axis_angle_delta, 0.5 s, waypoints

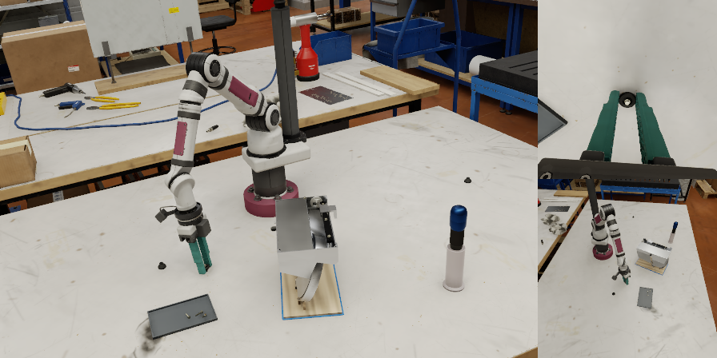R 237 -282 16, 7 8 -99, -71 71 0, 21. Camera 1382 -471 818, -85 29 -45, 37 92 -10

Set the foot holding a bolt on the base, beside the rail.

position: 0.2 0.0 1.1; gripper: 0.0
